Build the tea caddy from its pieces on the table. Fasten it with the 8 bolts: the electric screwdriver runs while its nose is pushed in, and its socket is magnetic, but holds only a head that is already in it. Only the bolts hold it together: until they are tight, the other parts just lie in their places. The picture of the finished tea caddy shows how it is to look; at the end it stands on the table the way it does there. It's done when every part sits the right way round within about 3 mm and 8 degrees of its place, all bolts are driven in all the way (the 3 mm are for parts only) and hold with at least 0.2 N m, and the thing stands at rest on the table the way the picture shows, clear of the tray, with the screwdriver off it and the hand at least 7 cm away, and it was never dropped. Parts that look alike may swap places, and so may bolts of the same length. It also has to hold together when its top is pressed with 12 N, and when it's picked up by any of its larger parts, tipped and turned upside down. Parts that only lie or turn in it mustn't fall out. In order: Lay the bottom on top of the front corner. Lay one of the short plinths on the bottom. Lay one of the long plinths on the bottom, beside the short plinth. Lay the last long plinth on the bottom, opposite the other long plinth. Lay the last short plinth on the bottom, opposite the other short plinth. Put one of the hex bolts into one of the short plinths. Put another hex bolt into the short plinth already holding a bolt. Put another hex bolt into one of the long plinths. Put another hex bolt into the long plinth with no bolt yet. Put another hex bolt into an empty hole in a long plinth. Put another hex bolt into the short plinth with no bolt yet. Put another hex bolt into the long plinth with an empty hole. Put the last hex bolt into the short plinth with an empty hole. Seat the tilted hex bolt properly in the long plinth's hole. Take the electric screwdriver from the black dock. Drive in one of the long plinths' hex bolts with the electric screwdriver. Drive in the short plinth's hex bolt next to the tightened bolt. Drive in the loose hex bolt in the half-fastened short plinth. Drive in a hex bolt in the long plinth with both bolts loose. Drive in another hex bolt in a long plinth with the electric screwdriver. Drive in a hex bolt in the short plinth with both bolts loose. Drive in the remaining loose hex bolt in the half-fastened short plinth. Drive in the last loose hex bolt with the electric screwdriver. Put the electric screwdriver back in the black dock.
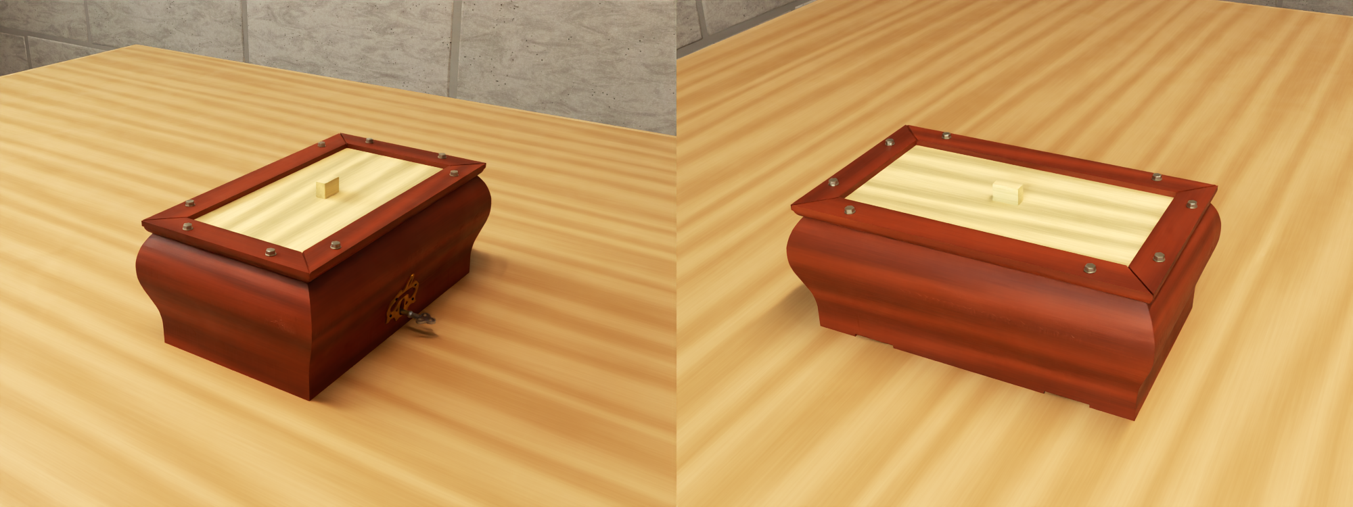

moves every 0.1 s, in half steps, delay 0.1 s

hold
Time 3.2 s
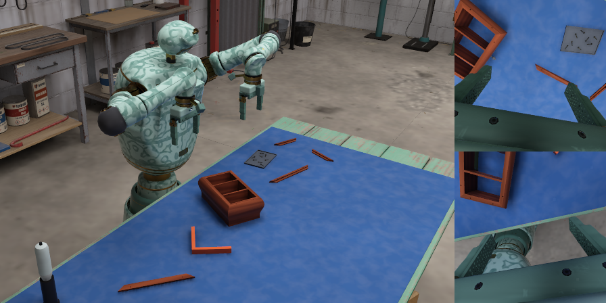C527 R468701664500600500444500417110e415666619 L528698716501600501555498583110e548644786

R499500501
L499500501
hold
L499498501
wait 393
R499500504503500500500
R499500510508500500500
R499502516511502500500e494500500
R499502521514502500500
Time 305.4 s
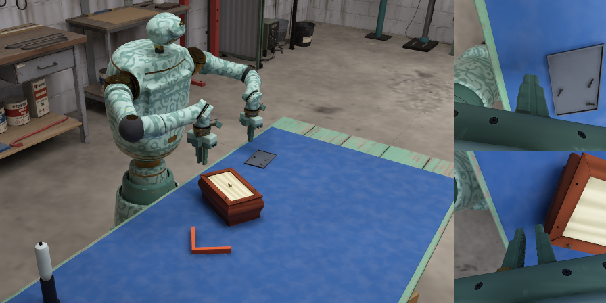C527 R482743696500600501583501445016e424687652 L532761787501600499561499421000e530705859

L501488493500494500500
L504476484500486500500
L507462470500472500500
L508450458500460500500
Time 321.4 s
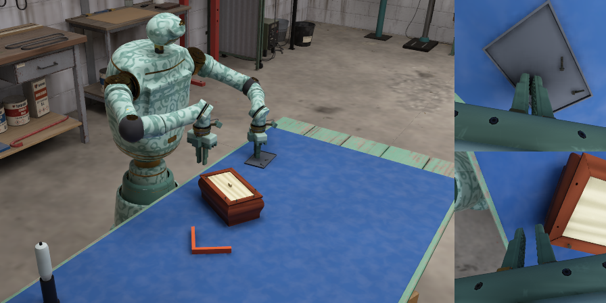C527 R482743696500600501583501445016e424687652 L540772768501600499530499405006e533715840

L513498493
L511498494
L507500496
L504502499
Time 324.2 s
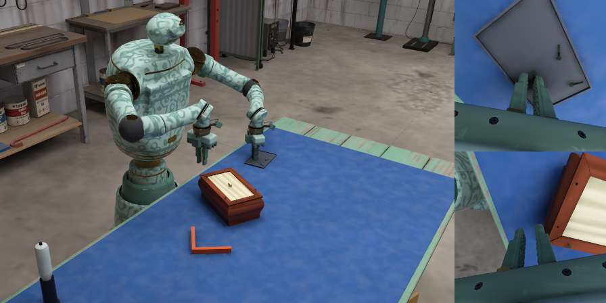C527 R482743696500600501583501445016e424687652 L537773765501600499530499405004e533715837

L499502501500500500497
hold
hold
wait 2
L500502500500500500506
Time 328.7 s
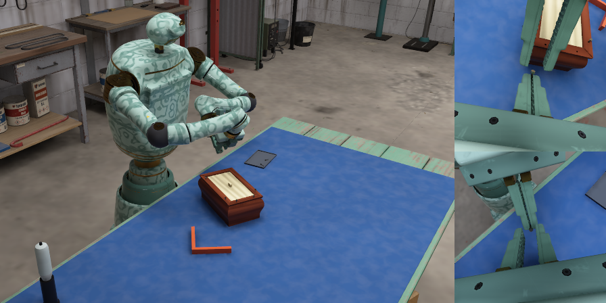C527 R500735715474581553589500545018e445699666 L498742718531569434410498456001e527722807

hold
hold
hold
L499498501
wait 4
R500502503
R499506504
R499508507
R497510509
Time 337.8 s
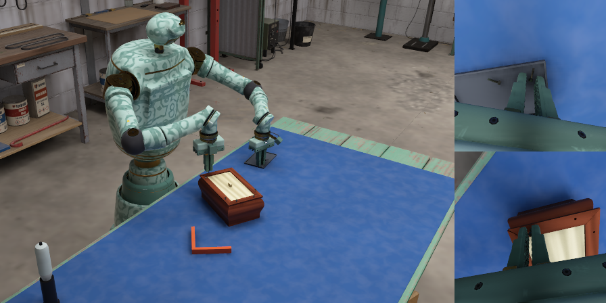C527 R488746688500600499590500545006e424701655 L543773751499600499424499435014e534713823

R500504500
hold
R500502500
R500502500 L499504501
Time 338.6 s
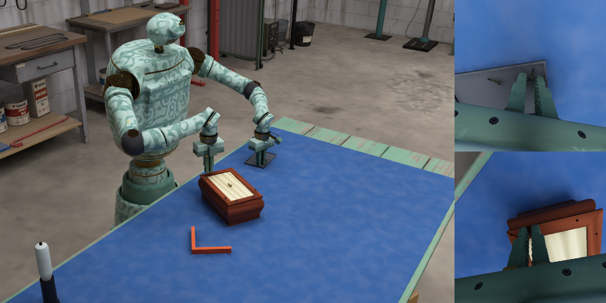C527 R488748688500600499590500545006e424702655 L543773751499600499424499435014e534713823

R500502500
R500502500
hold
R500502500
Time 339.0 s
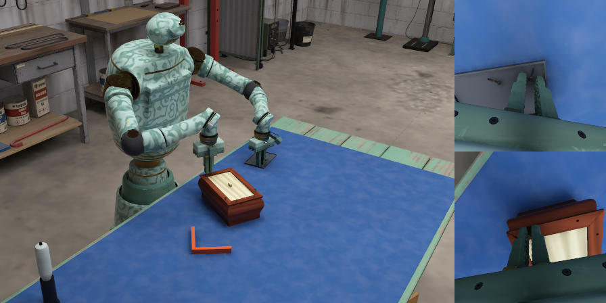C527 R488748688500600499590500545006e424702655 L543773751499600499424499435014e534713823

hold
hold
hold
L499504501500500500496
hold
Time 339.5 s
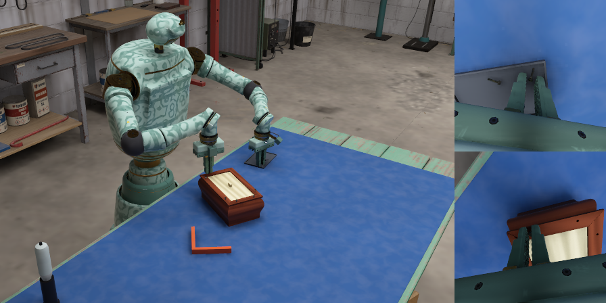C527 R488748688500600499589500545006e424702655 L543773751499600499424499435014e534713823

L499504501500500500497
hold
L499504501500500500497
hold
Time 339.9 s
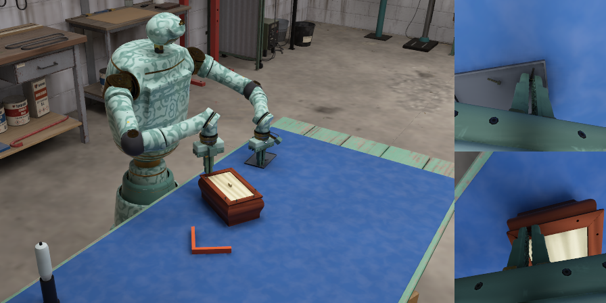C527 R488748688500600499589500545006e424702655 L543773751500600499424499435006e534713823

hold
hold
hold
hold
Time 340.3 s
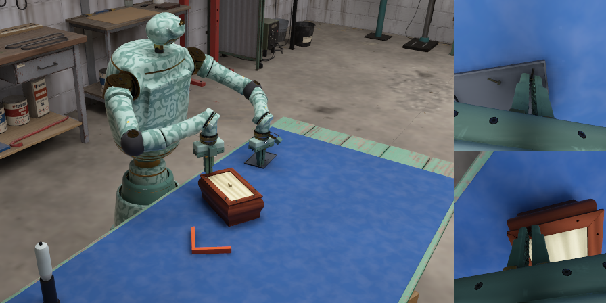C527 R488748688500600499589500545006e424702655 L543773751500600499424499435006e534713824

hold
Re504440484
hold
R499502499500500500500
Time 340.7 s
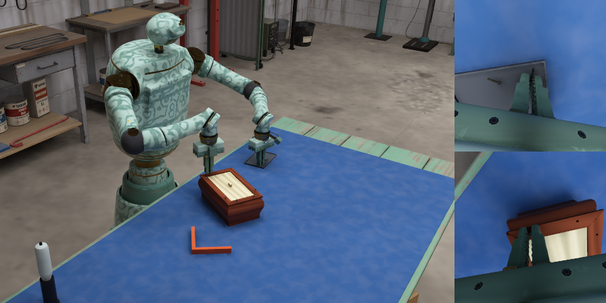C527 R489748688500600499589500545006e424697654 L543773751500600499424499435006e534713824

hold
hold
L499506501
hold
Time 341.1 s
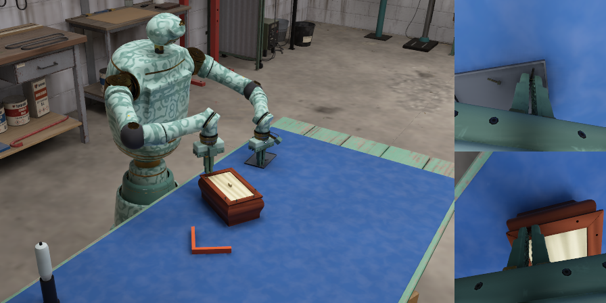C527 R488748688500600499589500545006e424695653 L543773751500600499424499435006e534714824

hold
hold
hold
hold
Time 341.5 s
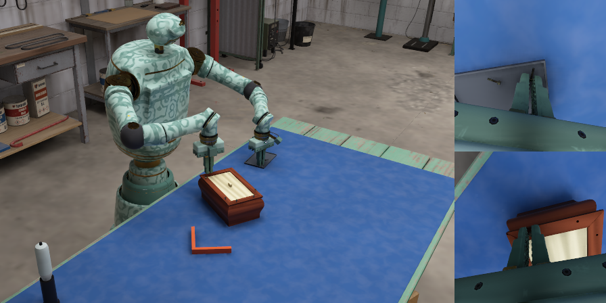C527 R488748688500600499589500545006e424695653 L543773751500600499424499435006e534714824

hold
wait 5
R499502499500500500515
R499502499500500500510
hold
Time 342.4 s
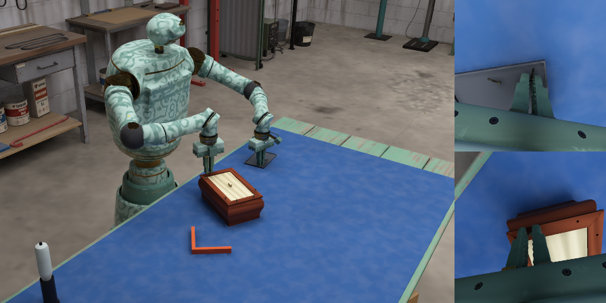C527 R488748688500600499589500545021e424695653 L543773751500600499424499435006e534714824

hold
R501496501 L499504501
R499488501 L499500501
R499476501 L499496501
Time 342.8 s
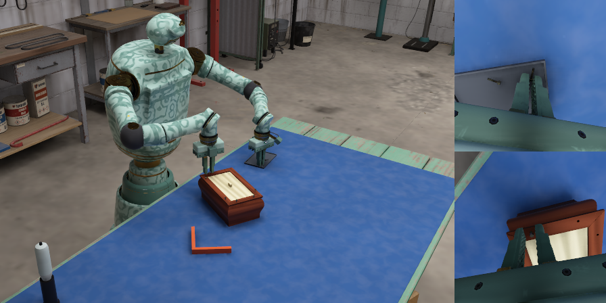C527 R488748688500600499589500545016e424695653 L543773751500600499424499435006e534714824

R500458500 L494494506
R500450500 L493496510
R500460500 L492500514
R500474500501500501500 L490500513
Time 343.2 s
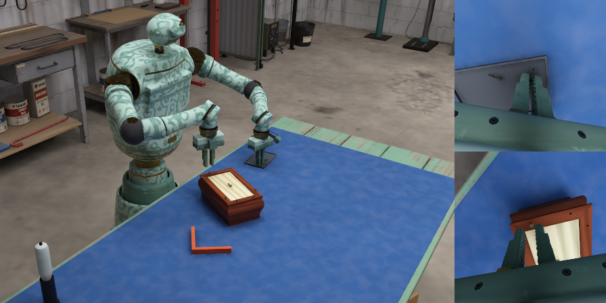C527 R488739688501600499589500545016e424690652 L542772753500600499424499435006e535713825

R499488501 L493500510
L494500509
L497502506
L500502503500500500507
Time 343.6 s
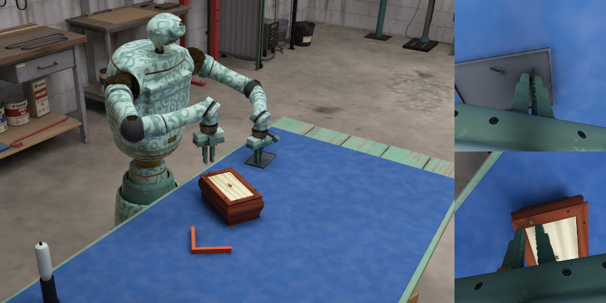C527 R488737688500600500589500545016e425688652 L540772755500600499424499435006e535713827

hold
hold
hold
L499498499
L503496494
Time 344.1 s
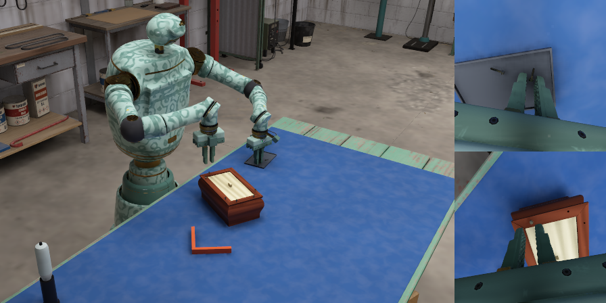C527 R488737688500600500589500545016e425688652 L541773755500600499424499435013e534713828

L506496491
L508498489
L508500489500498500500
L508500489
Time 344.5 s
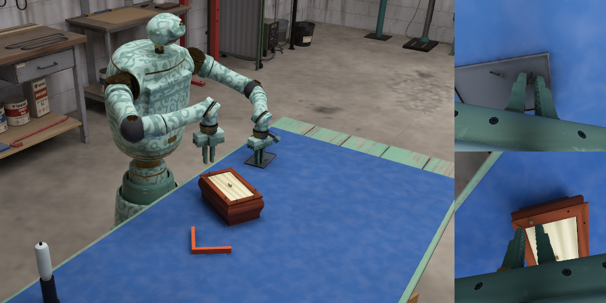C527 R488737688500600500589500545016e425688652 L542772753500600499424499435013e535713826

L508500491
L506500494
L503502497
L500502500
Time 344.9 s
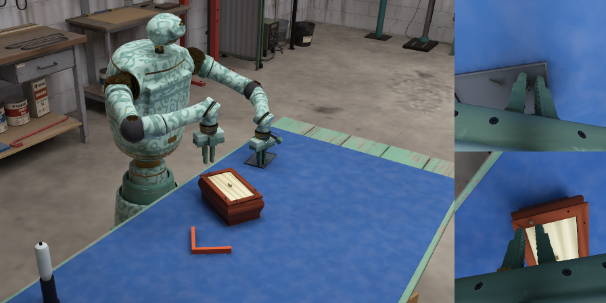C527 R488737688500600500589500545016e425688652 L544772751499600499425499434013e535713823

L499504501
L499504501500500500497
L499504501500500500506
L499504501500500500506
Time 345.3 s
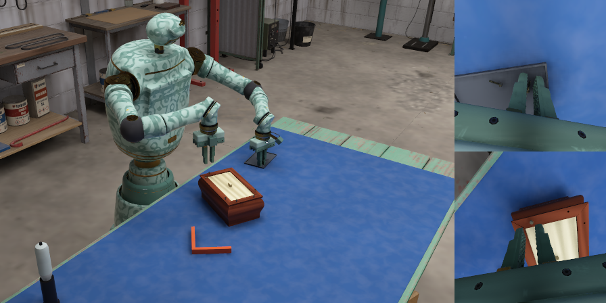C527 R488737688500600500589500545016e425688652 L544773751500600499425499434010e534713823

L499504501500500500506
L499504501500500500506
L499504501500500500506
L499504501500500500506
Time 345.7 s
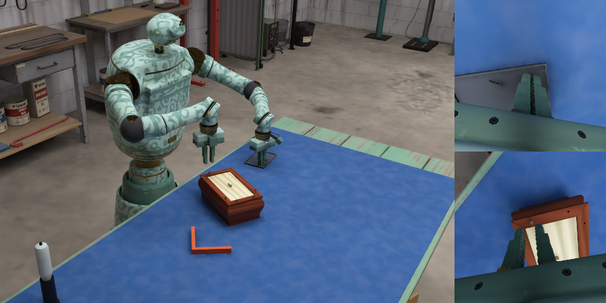C527 R488737688500600500589500545016e425688652 L544773751500600499425499434003e534713823

hold
hold
L499504501500500500506
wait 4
R501496501500502500505 L499498501500500500490
R501492504501508499500 L499490501
R501486510503516494500 L497470497501498501500
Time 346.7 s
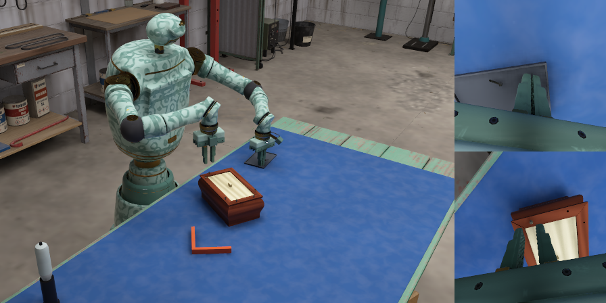C527 R489737688500600500590500544021e425687652 L544772751500600499425499434002e534713823

R503480517506526491497 L491444494500494503500
R506480523510536487500 L483428486496488507500
R507488530513546484500 L474422478494478514500
R507494530514550486507 L464422471494468520500
